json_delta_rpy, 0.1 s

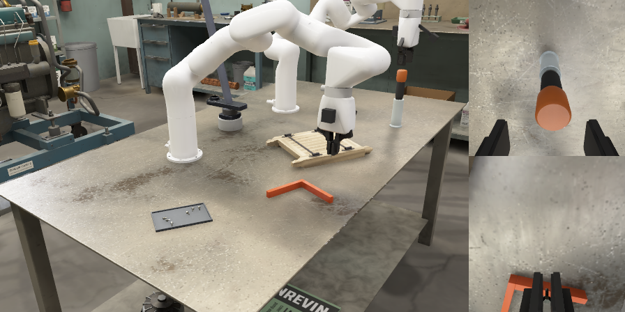R 571 -219 117, 0 -7 -100, 100 -5 1, 6. L 556 384 271, 0 0 -100, -2 -100 0, 62. Camera 1088 -1303 596, -58 71 -39, 78 62 -3

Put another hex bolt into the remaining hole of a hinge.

{"right": {"position": {"x": -13.4, "y": 17.9, "z": -2.9}, "rotation": {"roll": -0.7, "pitch": -0.1, "yaw": 0.0}, "grip": 0.00}}
